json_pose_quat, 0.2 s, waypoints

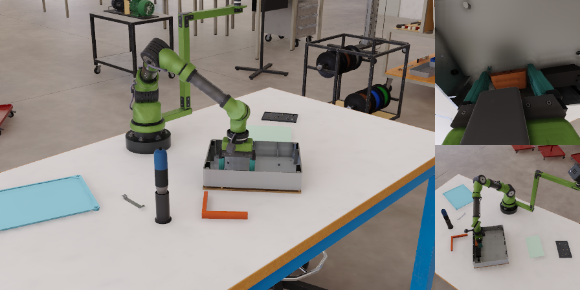R 446 9 29, -2 0 -100, 77 64 -1, 86. Camera 1523 -1155 803, -65 65 -39, 71 71 0
{"arm": {"position": [0.446, 0.009, 0.029], "rotation": [0.007, -0.423, -0.906, 0.004], "gripper": 0.086}}

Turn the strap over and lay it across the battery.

{"arm": {"position": [0.446, 0.009, 0.033], "rotation": [0.004, -0.422, -0.906, 0.001]}}
